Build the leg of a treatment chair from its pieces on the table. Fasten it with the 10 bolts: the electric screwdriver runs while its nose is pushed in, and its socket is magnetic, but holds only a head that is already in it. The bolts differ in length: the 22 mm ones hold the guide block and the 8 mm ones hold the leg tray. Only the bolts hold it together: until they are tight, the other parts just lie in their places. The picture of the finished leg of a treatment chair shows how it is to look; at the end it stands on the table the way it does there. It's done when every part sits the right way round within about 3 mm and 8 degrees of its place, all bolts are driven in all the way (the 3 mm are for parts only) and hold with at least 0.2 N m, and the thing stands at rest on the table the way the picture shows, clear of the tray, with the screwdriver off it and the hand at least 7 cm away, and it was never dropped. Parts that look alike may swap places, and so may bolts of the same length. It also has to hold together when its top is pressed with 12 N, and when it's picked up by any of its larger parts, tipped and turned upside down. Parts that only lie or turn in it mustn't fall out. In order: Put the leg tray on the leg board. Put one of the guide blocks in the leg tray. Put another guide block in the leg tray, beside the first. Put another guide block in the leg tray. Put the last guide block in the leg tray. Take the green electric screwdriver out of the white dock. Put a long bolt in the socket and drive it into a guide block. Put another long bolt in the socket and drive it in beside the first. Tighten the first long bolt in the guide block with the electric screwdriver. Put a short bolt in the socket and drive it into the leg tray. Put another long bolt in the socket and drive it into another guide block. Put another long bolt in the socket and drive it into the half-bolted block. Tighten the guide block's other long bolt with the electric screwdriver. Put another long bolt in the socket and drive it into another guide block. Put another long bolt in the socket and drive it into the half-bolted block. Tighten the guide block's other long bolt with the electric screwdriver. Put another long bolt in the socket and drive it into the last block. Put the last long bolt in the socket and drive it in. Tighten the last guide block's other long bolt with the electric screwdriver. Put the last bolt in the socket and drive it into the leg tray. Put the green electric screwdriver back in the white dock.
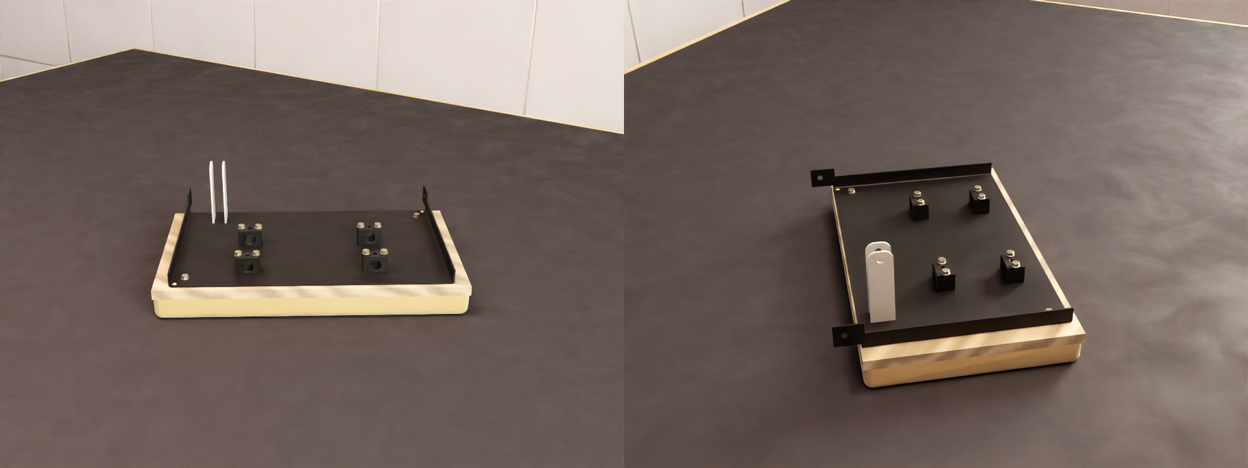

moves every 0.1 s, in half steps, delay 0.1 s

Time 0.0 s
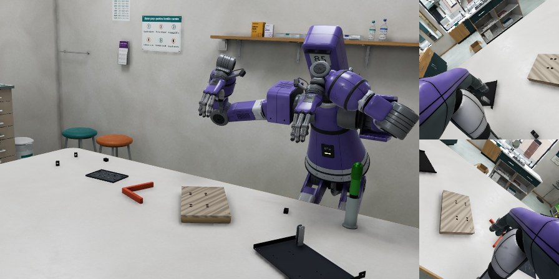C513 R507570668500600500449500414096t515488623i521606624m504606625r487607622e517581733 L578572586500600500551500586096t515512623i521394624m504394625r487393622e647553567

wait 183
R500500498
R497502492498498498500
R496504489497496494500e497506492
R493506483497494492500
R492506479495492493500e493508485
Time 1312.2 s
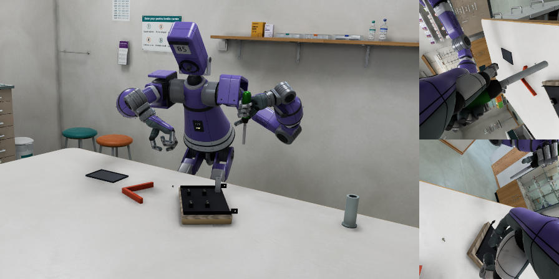C513 R462603628507594466598500519005t517532607i518561608m507543574r490540566e417572705 L531569639449534421582490443000t566405579i521469572m505472561r490475554e593595712

B499507497
B499510495
B498513494
B498516493
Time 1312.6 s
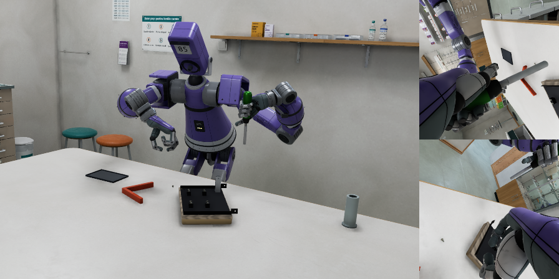C513 R463603628506594466598500518005t517532607i518561608m507543574r490540566e420572705 L532569638448534421581490442000t566405579i521469572m505472561r490475554e595595710

B498519492
B498522491
B498525489
B498527488
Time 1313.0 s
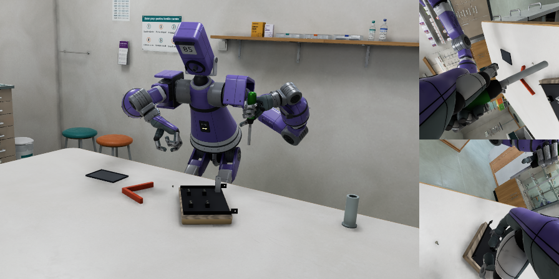C513 R467603626505594466599500516005t517532607i518561608m507543574r490540566e426572705 L536569635446534423580490440000t566405579i521469572m505472561r490475554e602595706

B497529487
B497531487
B497534486
L502498500500500500500 B497535485
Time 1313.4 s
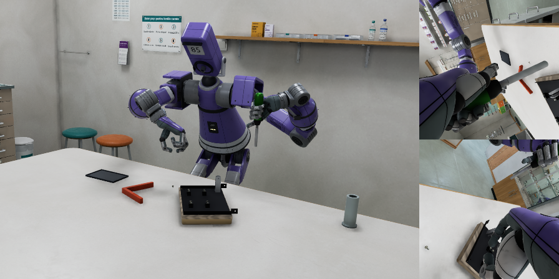C513 R473603625504594466599500512005t517532607i518561608m507543574r490540566e435572704 L543569630443534425577490437000t566405579i521469572m505472561r490475554e611595698

L500500500 B496537483
B496538483
B496540483
B496541483
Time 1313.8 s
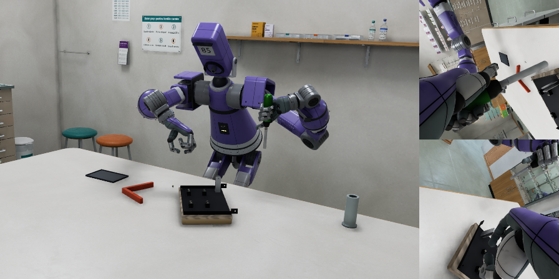C513 R481603622503594466600500508005t517532607i518561608m507543574r490540566e447572703 L550569625440533427574490434000t566405579i521469572m505472561r490475554e622595689

B496541482
B496542481
B496543481
B496543482
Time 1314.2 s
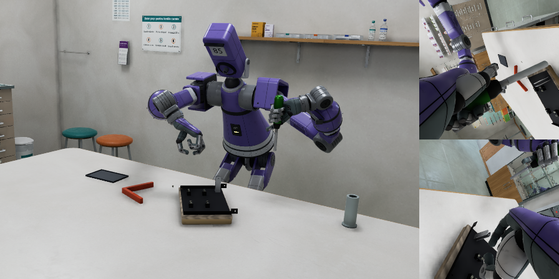C513 R489603619501594466600500502005t517532607i518561608m507543574r490540566e459572702 L559569618436534431571490430000t566405579i521469572m505472561r490475554e634595678

B497543482
B497541482
B496541482
B496540483
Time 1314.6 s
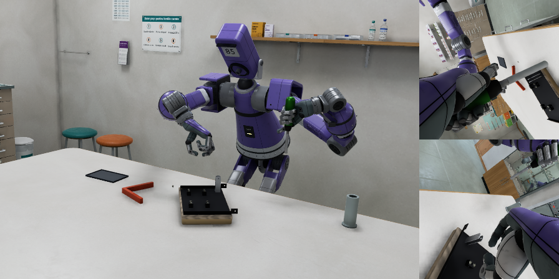C513 R497603614499594466600500497005t517532607i518561608m507543574r490540566e472572699 L567569610433534434567490427000t566405579i521469572m505472561r490475554e645595667

B496540483
B497538483
B497536484
B497535485
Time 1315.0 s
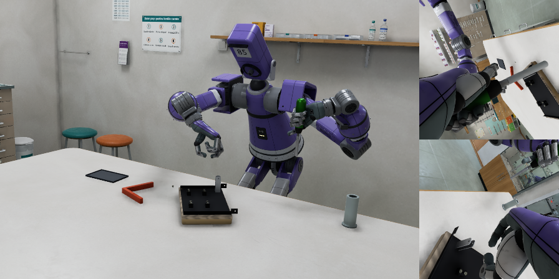C513 R505603611497594466600500492005t517532607i518561608m507543574r490540566e483572696 L574569603430534437564490423000t566405579i521469572m505472561r490475554e654595656

B497532486
B497530487
B497528487
B497525489
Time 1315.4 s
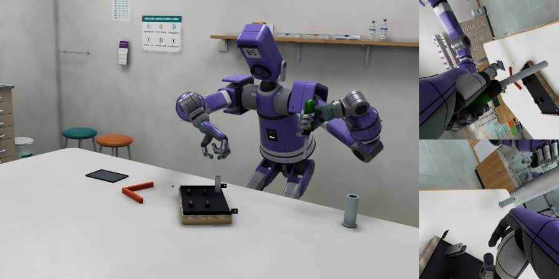C513 R511603607496594466599500488005t517532607i518561608m507543574r490540566e492572694 L580569596427534440560490421000t566405579i521469572m505472561r490475554e662595647

B498522490
B498520492
B498518493
B498515494
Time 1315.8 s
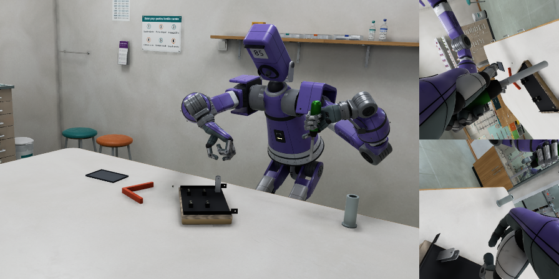C513 R515603605495594466599500486005t517532607i518561608m507543574r490540566e498572692 L583569592426534442558490419000t566405579i521469572m505472561r490475554e666595641

B499511495
B499508496
B500505498
hold
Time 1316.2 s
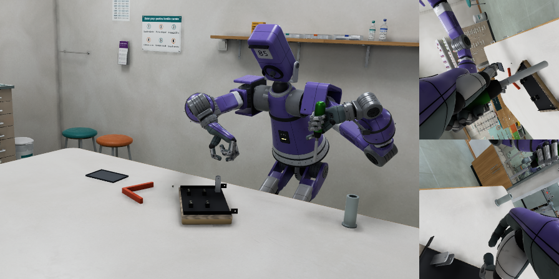C513 R516603603495594466599500484005t517532607i518561608m507543574r490540566e501572691 L585569590425534443557490419000t566405579i521469572m505472561r490475554e668595638

hold
hold
hold
hold
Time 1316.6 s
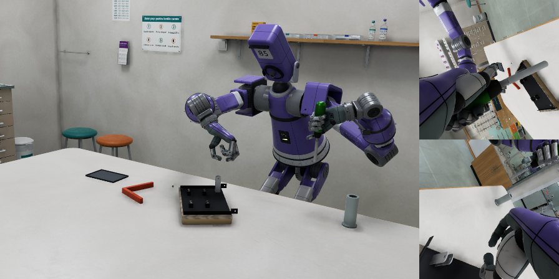C513 R517603603495594466599500484005t517532607i518561608m507543574r490540566e501572691 L585569590425533443557490419000t566405579i521469572m505472561r490475554e668595638

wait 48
R498500502500504500500t500501500
R495500505502514500500
R490502510504528497500
R480504516505546495500
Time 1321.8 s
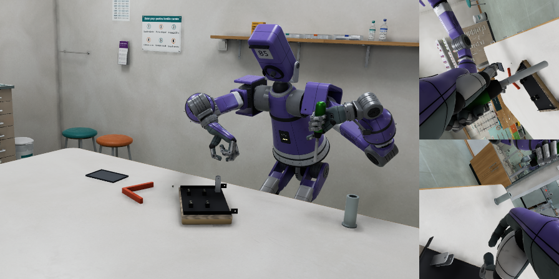C513 R516603604493594467598500478004t517533607i518561608m507543574r490540566e498573693 L585569590425533443557490419000t566405579i521469572m505472561r490475554e668595638

R471506523505562495500
R466508526505570493500
R462510529505572491500
R461512531505572491500
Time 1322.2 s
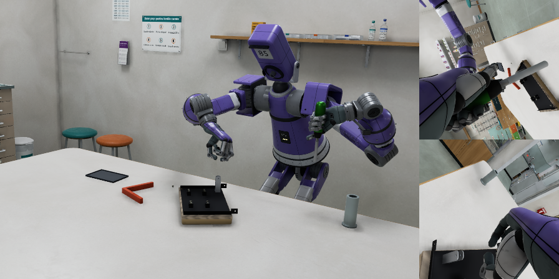C513 R510604609484596476579498439004t517533607i518561608m507543574r490540566e488579704 L585569590425533443557490419000t566405579i521469572m505472561r490475554e668595638

R459510531505572491500e464506549
R457512532502574489500
R455512532502574489500
R455514534500572490500
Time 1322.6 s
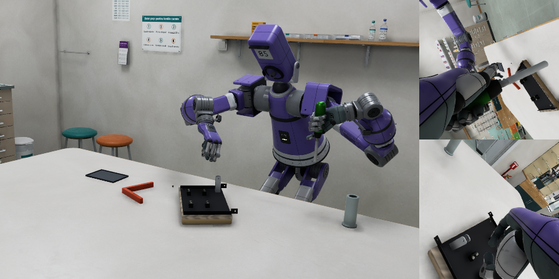C513 R502607615481597486544496410004t517533607i518561608m507543574r490540566e483580712 L585569590425533443557490418000t566405579i521469572m505472561r490475554e668595638

R453514534498574490500
R453516534498574490500
R453520534496572490500
R455522534496572490500
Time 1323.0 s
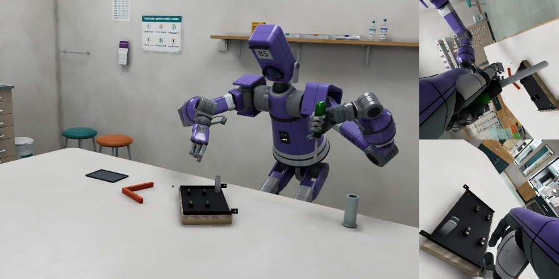C513 R491610623483599496488494401004t517533607i518561608m507543574r490540566e480584719 L585569590425533443557490419000t566405579i521469572m505472561r490475554e668595637

R453526536495574493500e500514514
R453524534495574493500
R453528534493572495500
R453534534493572495500
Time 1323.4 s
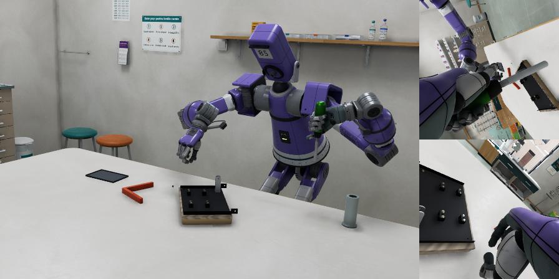C513 R482615631488599499440492421004t517533607i518561608m507543574r490540566e481588722 L585569590425533443557490419000t566405579i521469572m505472561r490475554e668595638

R453540534491574497500
R455548534491572497500e513526496
R463556531494564499500
R470562523496550499500
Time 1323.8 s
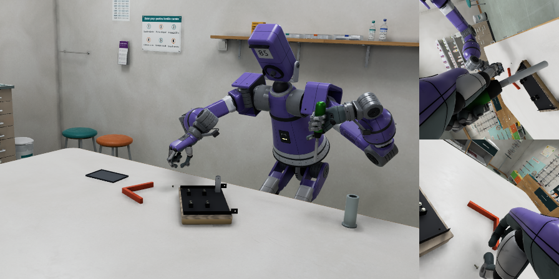C513 R473624638490599498409490461004t517533607i518561608m507543574r490540566e483593721 L585569590425534443557490419000t566405579i521469572m505472561r490475554e668595638

R480556516496530501500
R489540508498516500500
R496520503
R500508500
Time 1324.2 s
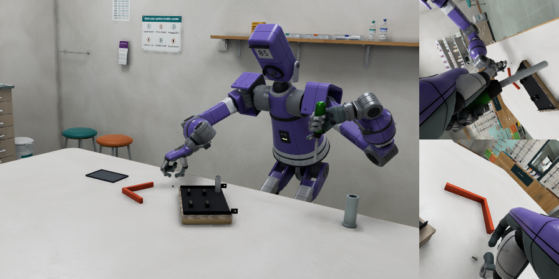C513 R469633641490599498403489480004t517533607i518561608m507543574r490540566e486598721 L585569590425534443557490419000t566405579i521469572m505472561r490475554e668595638

hold
hold
hold
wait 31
R502508498500502500500
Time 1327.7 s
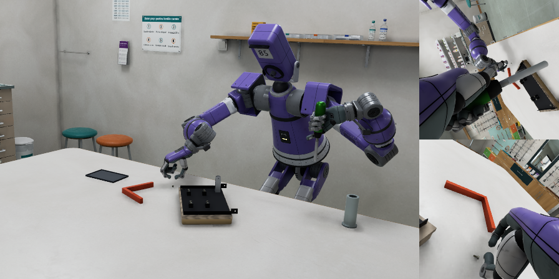C513 R469634641490599498403489480004t517533607i518561608m507543574r490540566e486598721 L585569590425533443557490419000t566405579i521469572m505472561r490475554e668595638

R503518493500506500500
R506528489500506500500
R508532486500504500500
R505530491
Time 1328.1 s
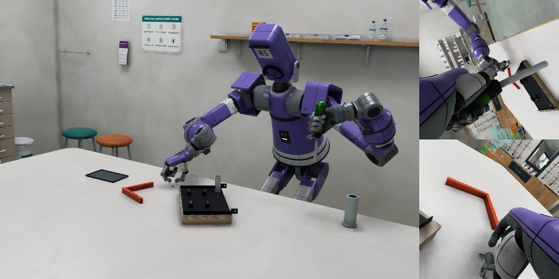C513 R470639639490599499402490483004t517533607i518561608m507543574r490540566e488600719 L585569590425534443557490419000t566405579i521469572m505472561r490475554e668595638

R501522496500502500500e503504495
R500514500
R500508500
hold
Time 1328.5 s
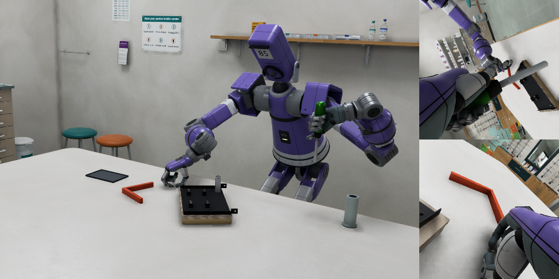C513 R470642638490599499402490484004t517534606i518561608m507543574r490540566e489600718 L585569590425533443557490419000t566405579i521469572m505472561r490475554e668595638

hold
hold
hold
hold
Rt501499501
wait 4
Rt500501501i500498500
R498506500t500501500i500498499
Rt501503499i501496498m500500498r500500498
Rt501506497i501494497m500500497r500500497
R498506500t501504499i501497499m500500497r500500497
Rt500504499i500497499m500500497r500500497
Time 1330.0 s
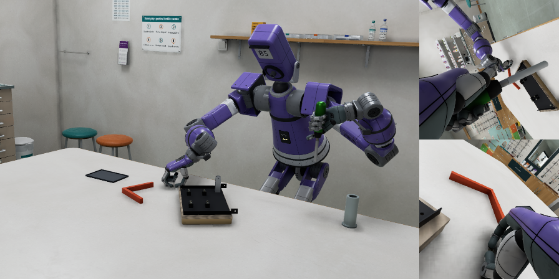C513 R470643638490599499402490484000t518538604i519556606m507543571r490540564e489601718 L585569590425533443557490419000t566405579i521469572m505472561r490475554e668595638

R500504502t500503500m500500497r500500497
Ri500498500m500500497r500500497
Rt500502500i500498500m500500497r500500497
R498504500t500503500i500497500m500500497r500501497
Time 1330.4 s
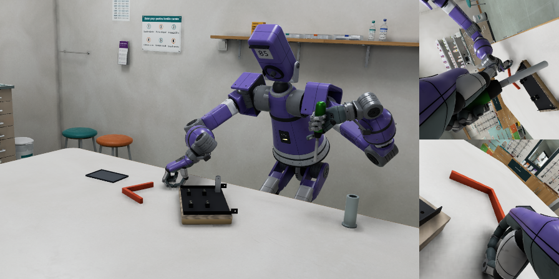C513 R470643638490599498402490484000t518540604i519554606m507544567r490540560e489601718 L585569590425533443557490419000t566405579i521469572m505472561r490475554e668595638

Rm500500497r500501497
Ri501497499
Rt501504499i501496498m500501498r500501498
hold
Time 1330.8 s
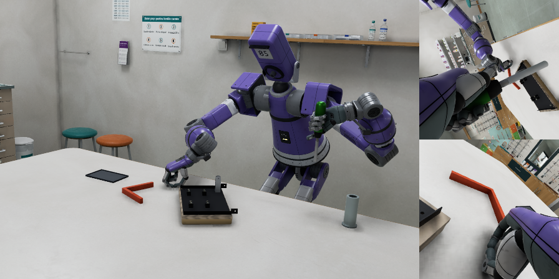C513 R470643638490599498402490484000t518540604i519554606m507544564r490541557e489601718 L585569590425533443557490419000t566405579i521469572m505472561r490475554e668595638

Rr500502499
hold
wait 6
R498504502t501503499i500497499
R498502502t501502500i500498499
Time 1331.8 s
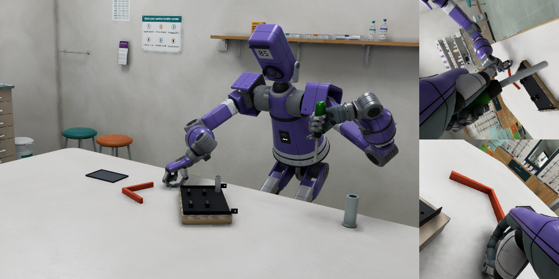C513 R470643638490599498402490484000t518540604i519553606m507545563r490544555e489601718 L585569590425533443557490419000t566405579i521469572m505472561r490475554e668595638

R498498500i500499500r500499501
R498494500t500501500m500500501r500499502
R498490500m500500502
R500484500m500500503r500499502
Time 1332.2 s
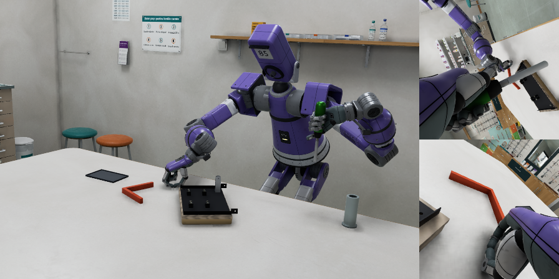C513 R470642638490599499402490484000t518540605i519554607m507545564r490543557e489600718 L585569590425534443557490419000t566405579i521469572m505472561r490475554e668595638

R500486500t500501500r500499502
Rm500500502
Rr500500501
Rr500500501
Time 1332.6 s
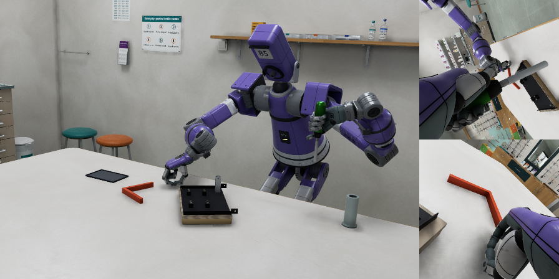C513 R470640638490599499402490484000t518540605i519554607m507544567r490542559e488600718 L585569590425533443557490419000t566405579i521469572m505472561r490475554e668595638

Rm499499501
hold
Rm500500501r500500501
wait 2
R500498500 L498498498502500500500
R502488498500496500500 L491498493506500501500
R503474495500490500500 L477498484515498504500
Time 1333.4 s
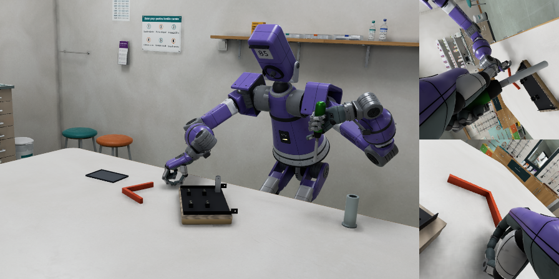C513 R470639638490599499402490483000t518540605i519554607m507544568r490542561e488599718 L584569589425534444557492418000t566405579i521469572m505472561r490475554e668595637

R509456492504476497500 L456500469528496507500
R514446489507460495500 L435502454538496510500
R522444486511444492500e472462513 L420508445545496513500
R528452483515434491500 L409512444547496514500
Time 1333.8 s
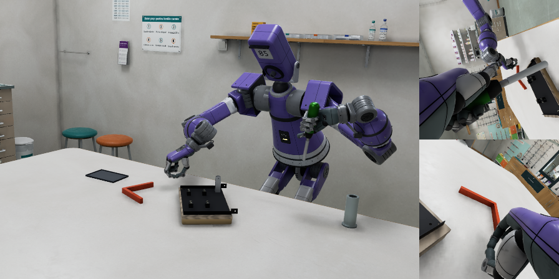C513 R473629636493600501409494458000t518540605i519554607m507544568r490542561e484594720 L572570581424542451559515421000t566405579i521469572m505472561r490475554e660591630

R531462480515430493500 L404518447547494516500
R535468478515428493500 L401520452547494516500
R534474476515428495500 L401528456545494515500
R534476474516428499500 L402534462543496515500
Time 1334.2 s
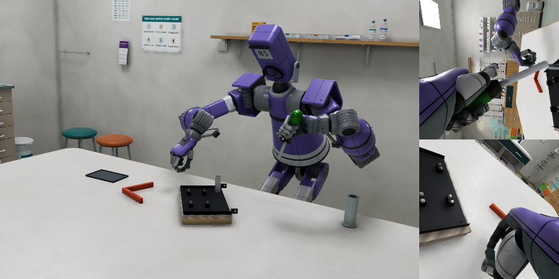C513 R480622632494599509441504419000t518540605i519554607m507544568r490542561e481588720 L552575572420548464558546433000t566405579i521469572m505472561r490475554e640595623

R536482476516430501500e501472482 L405544467541496515500
R539484477517428503500 L402552470543494515500
R539488477515430504500 L407558477539494514500
R538492475513430506500 L412566485537496512500
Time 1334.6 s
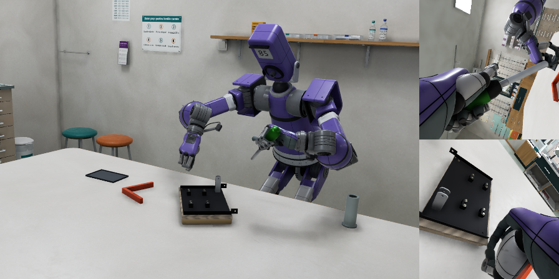C513 R486619628487598516480513403000t518540605i519554607m507544568r490542561e482584716 L535583567417549475554566448000t566405579i521469572m505472561r490475554e626597622

R540490473512428508500 L419576491533496513500
R538492473512430510500 L433578499528496509500
R540492473510428512500 L449572509519496507500
R538496475509428515500 L466556514511498502500
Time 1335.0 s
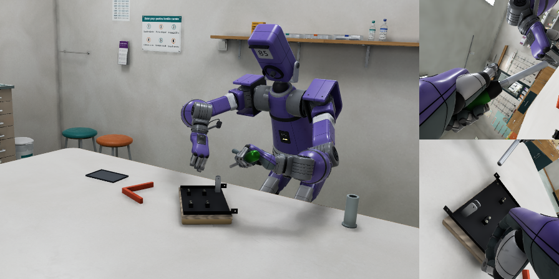C513 R494617621471595513534523409000t518540605i519554607m507544568r490542561e487580707 L518600566413547484549580467000t566405579i521469572m505472561r490475554e608601626

R538496475507430515500 L482538511
R538498475505430515500e525482465 L493522507
R538498475503430516500 L498510502500498500500
R536498476500430514500
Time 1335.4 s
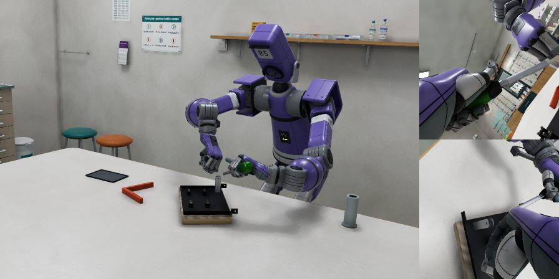C513 R502617615457590499571532437000t518540605i519554607m507544568r490542561e492577700 L516606568413546484549581468000t566405579i521469572m505472561r490475554e606603627

R534496474498430514500
R534498472497430517500
R535500470495430517500
R535500468494430515500
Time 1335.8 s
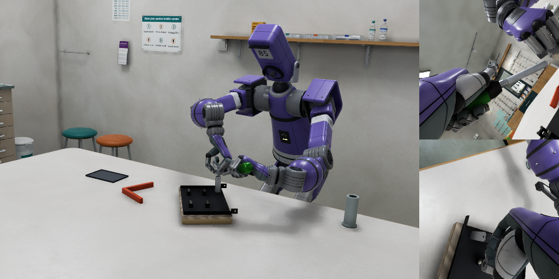C513 R508616609454586478587540471000t518540605i519554607m507544568r490542561e496575695 L516606568413546484549581468000t566405579i521469572m505472561r490475554e606603628

R533498466494438511500
R527498469493450509500
R520498476495470507500
R510498486497486505500t499501500
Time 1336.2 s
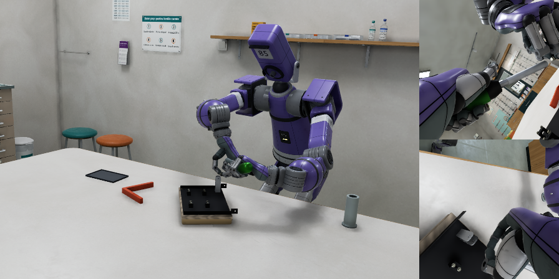C513 R515616602461581457588547507000t518540605i519554607m507544568r490542561e504574689 L516606568413546484549581468000t566405579i521469572m505472561r490475554e606603628

R505498493
R502498500500498500500
hold
hold
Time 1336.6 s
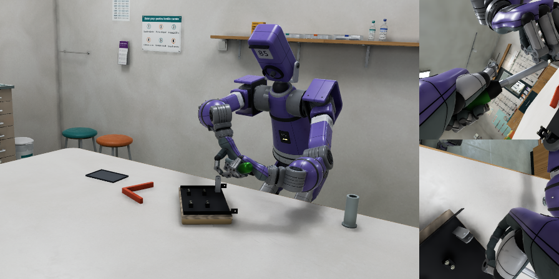C513 R515616601461580455588547509000t517540605i519554607m507544568r490542561e505573688 L516606568413546484549581468000t566405579i521469572m505472561r490475554e606603628

hold
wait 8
Rt501501500
hold
hold
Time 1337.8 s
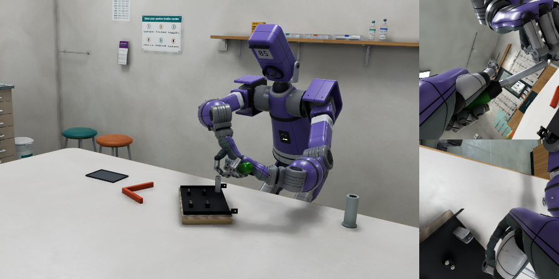C513 R515616601461580455588547509000t518541606i519554607m507544568r490542561e505573688 L516606568413546484549581468000t566405579i521469572m505472561r490475554e606603628

Rt500501499
hold
hold
Ri500499500
